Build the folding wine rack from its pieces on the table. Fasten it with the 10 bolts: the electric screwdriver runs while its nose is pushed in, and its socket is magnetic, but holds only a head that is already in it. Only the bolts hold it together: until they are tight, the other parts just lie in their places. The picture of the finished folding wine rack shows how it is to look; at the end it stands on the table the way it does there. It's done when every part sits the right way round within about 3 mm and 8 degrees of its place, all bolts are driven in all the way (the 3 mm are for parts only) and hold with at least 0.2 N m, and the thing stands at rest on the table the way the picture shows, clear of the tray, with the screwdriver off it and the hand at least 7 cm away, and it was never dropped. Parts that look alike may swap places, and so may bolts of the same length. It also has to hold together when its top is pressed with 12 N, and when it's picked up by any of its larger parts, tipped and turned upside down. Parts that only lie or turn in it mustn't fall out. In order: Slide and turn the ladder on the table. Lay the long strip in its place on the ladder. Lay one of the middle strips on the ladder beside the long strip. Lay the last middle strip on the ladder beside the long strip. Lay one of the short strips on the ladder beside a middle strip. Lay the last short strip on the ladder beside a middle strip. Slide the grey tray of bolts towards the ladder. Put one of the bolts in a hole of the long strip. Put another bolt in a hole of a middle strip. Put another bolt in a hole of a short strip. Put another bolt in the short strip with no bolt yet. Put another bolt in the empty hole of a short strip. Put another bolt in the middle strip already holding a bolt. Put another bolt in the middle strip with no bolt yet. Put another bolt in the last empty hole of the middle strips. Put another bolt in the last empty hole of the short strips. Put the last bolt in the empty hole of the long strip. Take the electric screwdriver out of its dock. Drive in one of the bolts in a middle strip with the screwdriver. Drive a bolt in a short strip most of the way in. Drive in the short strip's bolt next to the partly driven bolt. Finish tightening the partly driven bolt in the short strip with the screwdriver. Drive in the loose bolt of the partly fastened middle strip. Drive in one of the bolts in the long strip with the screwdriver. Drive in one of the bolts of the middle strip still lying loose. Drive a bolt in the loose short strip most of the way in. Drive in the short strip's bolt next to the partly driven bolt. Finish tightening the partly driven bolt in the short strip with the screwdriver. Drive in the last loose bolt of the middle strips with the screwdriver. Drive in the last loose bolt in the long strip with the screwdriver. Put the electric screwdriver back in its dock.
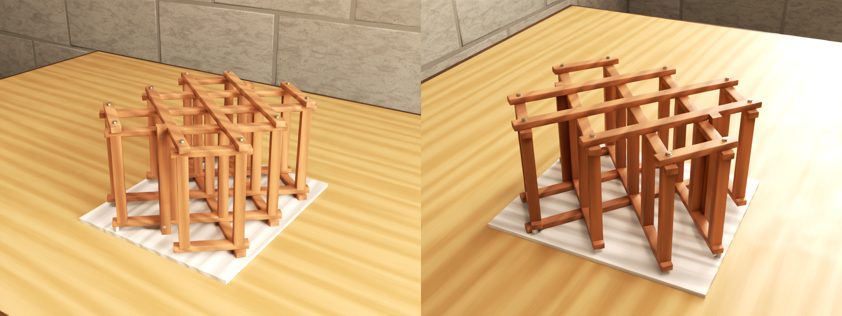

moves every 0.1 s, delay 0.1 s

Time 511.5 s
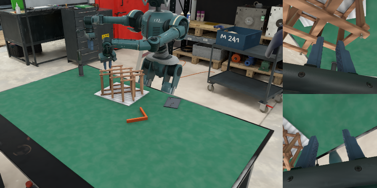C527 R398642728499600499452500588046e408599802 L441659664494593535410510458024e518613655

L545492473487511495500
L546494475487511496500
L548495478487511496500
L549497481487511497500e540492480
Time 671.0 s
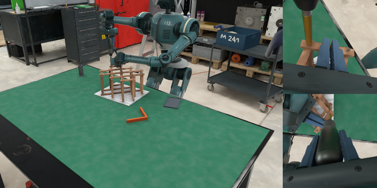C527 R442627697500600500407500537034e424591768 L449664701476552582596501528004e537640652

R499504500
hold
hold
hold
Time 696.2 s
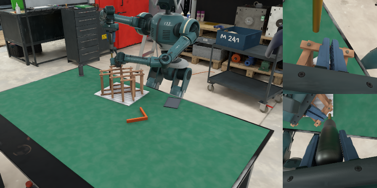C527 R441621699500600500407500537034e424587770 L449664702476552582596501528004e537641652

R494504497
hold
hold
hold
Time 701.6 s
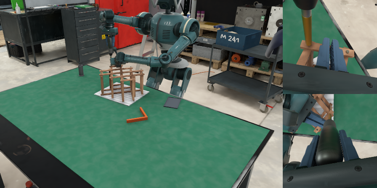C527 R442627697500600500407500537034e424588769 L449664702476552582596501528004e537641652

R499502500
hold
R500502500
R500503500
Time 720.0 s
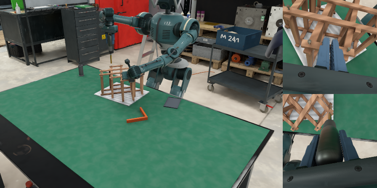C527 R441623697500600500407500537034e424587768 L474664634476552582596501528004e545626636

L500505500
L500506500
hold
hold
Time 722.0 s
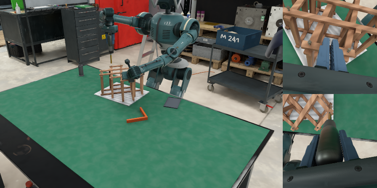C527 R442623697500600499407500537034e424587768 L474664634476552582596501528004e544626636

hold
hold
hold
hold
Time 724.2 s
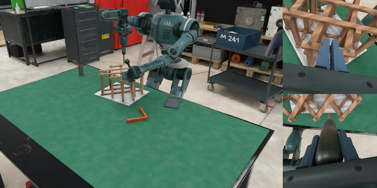C527 R468623692500600500407500537034e427583755 L474664634476552582596501528004e544626636

R520500495
R512500497
hold
hold
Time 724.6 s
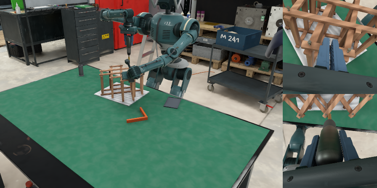C527 R476623690500600499407500537034e429581748 L474664634476552582596501528004e544626636

hold
R500499500
Re501496501
hold
hold
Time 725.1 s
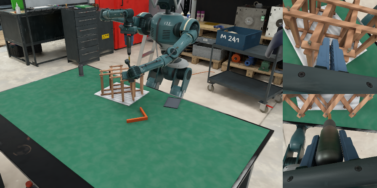C527 R476623690500600500407500537034e429581748 L474664634476552582596501528004e544626636

hold
hold
hold
hold
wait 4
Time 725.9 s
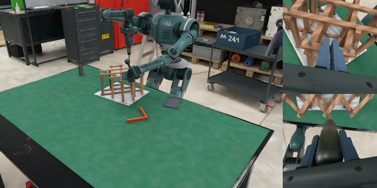C527 R476623690500600499407500537034e429581748 L474664634476552582596501528004e544626636

hold
hold
hold
hold
hold
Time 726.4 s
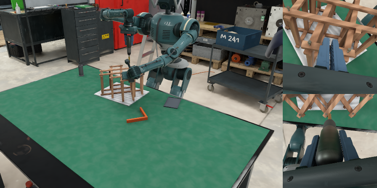C527 R476623690500600499407500537034e429581748 L474664634476552582596501528004e544626636

hold
hold
hold
hold
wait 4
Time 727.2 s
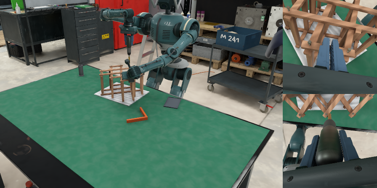C527 R476623690500600499407500537034e429581748 L474664634476552582596501528004e544626636

hold
hold
hold
hold
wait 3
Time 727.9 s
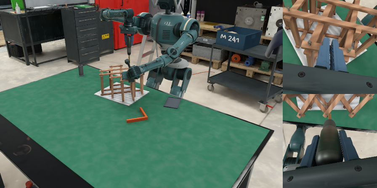C527 R476623690500600499407500537034e429581748 L474664634476552582596501528004e544626636

hold
hold
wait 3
R500500499
R501500498
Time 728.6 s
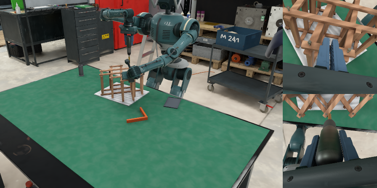C527 R476623690500600499407500537034e429581748 L474664634476552582596501528004e544626636

R502500498
R503501498
R504502497
R504502497
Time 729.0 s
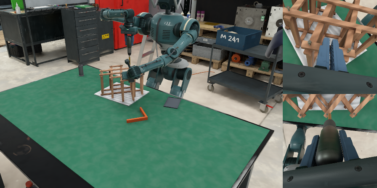C527 R477624689500600499407500537034e429581747 L474664634476552582596501528004e544626636

R504502497
R503502498
R501503499
hold
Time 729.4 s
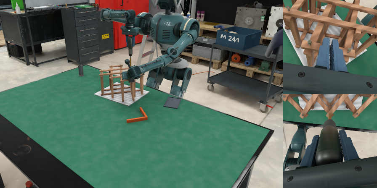C527 R479625688500600499407500537034e430581745 L474664634476552582596501528004e544626636

R499502499
R499502499
R499503500
hold
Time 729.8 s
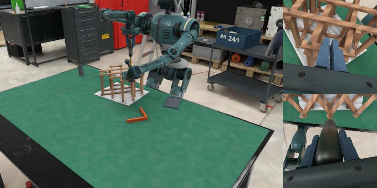C527 R479626688500600499407500537034e429581745 L474664634476552582596501528004e544626636

R499504500
hold
R499504500
R499505500
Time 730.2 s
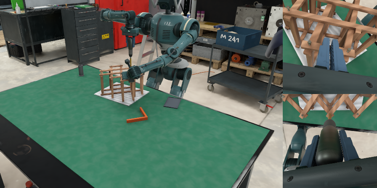C527 R478626689500600499407500537034e429582746 L474664634476552582596501528004e544626636

hold
R501505500
hold
hold
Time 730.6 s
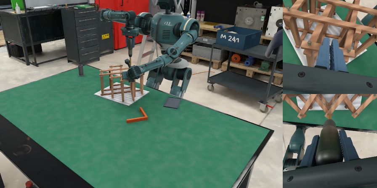C527 R479627689500600499407500537034e429582746 L474664634476552582596501528004e544626636

hold
hold
hold
hold
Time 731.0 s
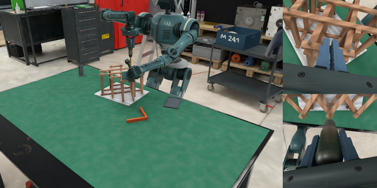C527 R479627689500600499407500537034e429582746 L474664634476552582596501528004e544626636

R499504499
hold
hold
R500504500
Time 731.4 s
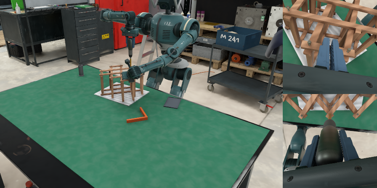C527 R478627689500600500407500537034e429582746 L474664634476552582596501528004e544626636

hold
hold
hold
hold
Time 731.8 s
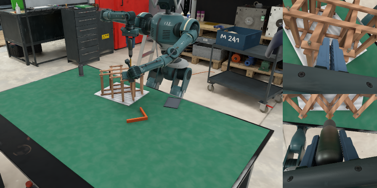C527 R479627689500600499407500537034e429582746 L474664634476552582596501528004e544626636

hold
hold
R499504499
hold
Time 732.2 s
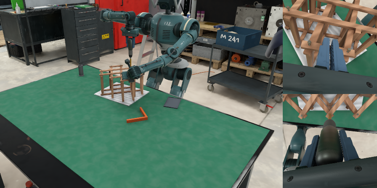C527 R479627689500600499407500537034e429582746 L474664634476552582596501528004e544626636

hold
R500504500
hold
R500504499
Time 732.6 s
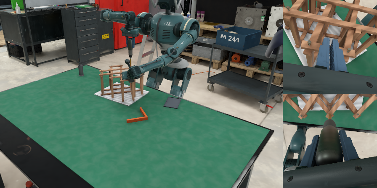C527 R478628689500600499407500537034e429582746 L474664634476552582596501528004e544626636

hold
hold
hold
R499504499
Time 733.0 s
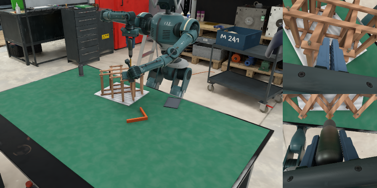C527 R479628689500600500407500537034e429582745 L474664634476552582596501528004e544626636

hold
hold
hold
R500504500
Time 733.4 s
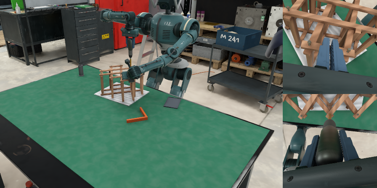C527 R478628689500600500407500537034e429582746 L474664634476552582596501528004e544626636

hold
hold
R499504499
hold
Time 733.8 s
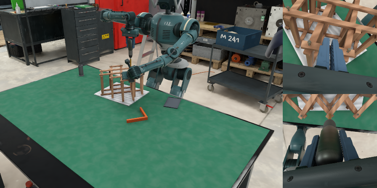C527 R479628689500600499407500537034e429582746 L474664634476552582596501528004e544626636

hold
hold
hold
R500504499
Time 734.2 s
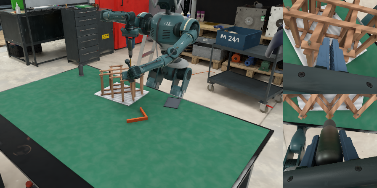C527 R478628689500600500407500537034e429583746 L474664634476552582596501528004e544626636

hold
hold
R499504500
R499505499
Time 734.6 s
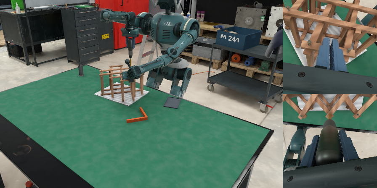C527 R478628689500600500407500537034e429583745 L474664634476552582596501528004e544626636

hold
R500504499
hold
hold
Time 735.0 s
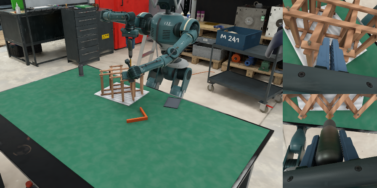C527 R478628689500600500407500537034e429583746 L474664634476552582596501528004e544626636

hold
hold
R499505499
hold
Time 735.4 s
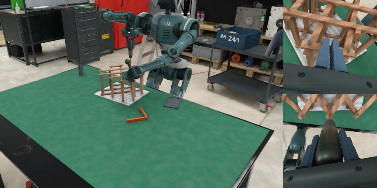C527 R478628689500600500407500537034e429583746 L474664634476552582596501528004e544626636

hold
R500504500
hold
hold
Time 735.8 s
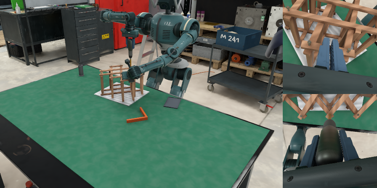C527 R479629689500600499407500537034e429583746 L474664634476552582596501528004e544626636

hold
R499504499
hold
hold
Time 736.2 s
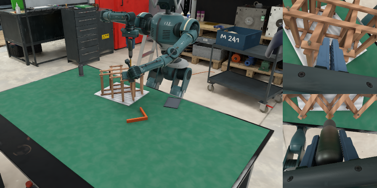C527 R478629689500600499407500537034e429583746 L474664634476552582596501528004e544626636

hold
hold
hold
hold
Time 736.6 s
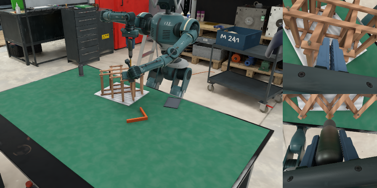C527 R478629689500600500407500537034e429583746 L474664634476552582596501528004e544626636

hold
hold
hold
hold
R500503499
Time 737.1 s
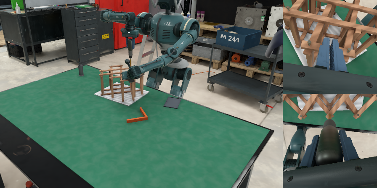C527 R478629689500600500407500537034e429583746 L474664634476552582596501528004e544626636

R500492499
R500480499
R504483496
R510493492 L501506499499499499500
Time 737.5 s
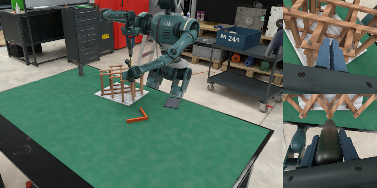C527 R479624688500600499407500537034e430580745 L474664634476552582596501528004e544626636

R517499487
R522499483
R525500481e515492474
R524500481
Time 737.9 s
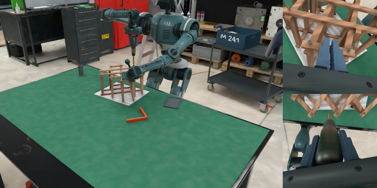C527 R486623684500600500407500537034e433579738 L474664634475552582596501528004e545626636

R520500484
R514500489
R507500494
hold
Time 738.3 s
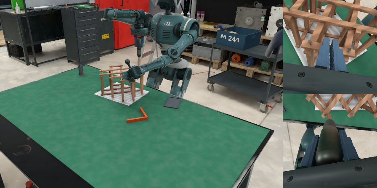C527 R495623677500600500407500537034e440577728 L474664634475552582596501528004e545626636

hold
hold
hold
hold
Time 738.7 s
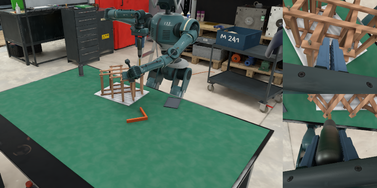C527 R495623677500600499407501537034e440577728 L474664634475552582596501528004e545626636

hold
hold
hold
hold
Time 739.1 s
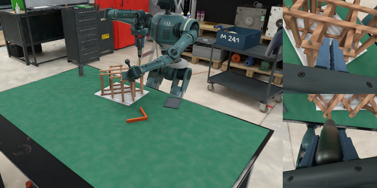C527 R495623677500600499407500537034e440577728 L474664634475552582596501528004e545626636

hold
hold
hold
hold
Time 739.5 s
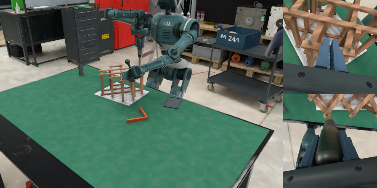C527 R495623677500600499407500537034e440577728 L474664634475552582596501528004e545626636

hold
hold
hold
hold
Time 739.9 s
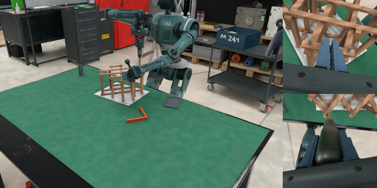C527 R495623677500600499407500537034e440577728 L474664634475552582596501528004e545626636

hold
hold
hold
hold
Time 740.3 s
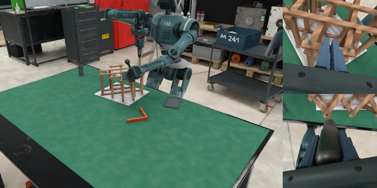C527 R495623677500600499407500537034e440577728 L474664634475552582596501528004e545626636

hold
hold
hold
hold
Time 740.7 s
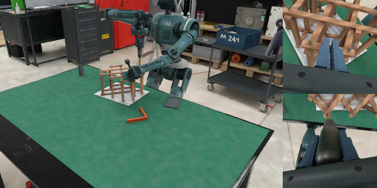C527 R495623677500600499407500537034e440577728 L474664634475552582596501528004e545626636

hold
hold
hold
hold
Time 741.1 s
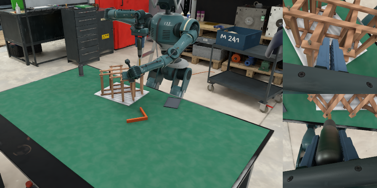C527 R495623677500600499407500537034e440577728 L474664634475552582596501528004e545626636

hold
hold
hold
hold
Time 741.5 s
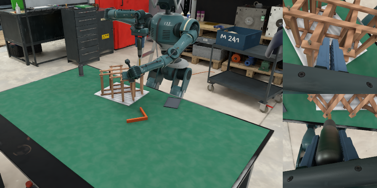C527 R495623677500600499407500537034e440577728 L474664634475552582596501528004e545626636

hold
hold
hold
hold
hold
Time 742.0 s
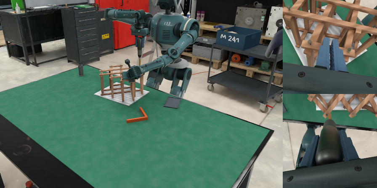C527 R495623677500600499407500537034e440577728 L474664634475552582596501528004e545626636

hold
hold
hold
hold
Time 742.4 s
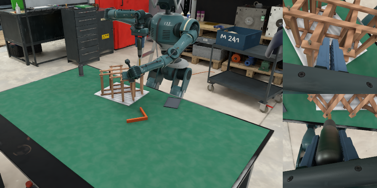C527 R495623677500600499407500537034e440577728 L474664634475552582596501528004e545626636

hold
hold
hold
hold
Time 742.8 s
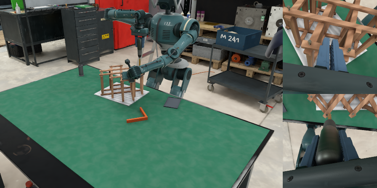C527 R495623677500600499407500537034e440577728 L474664634475552582596501528004e545626636

hold
hold
hold
hold
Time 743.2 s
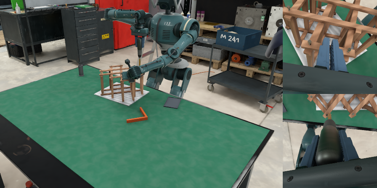C527 R495623677500600499407500537034e440577728 L474664634475552582596501528004e545626636

hold
hold
hold
hold
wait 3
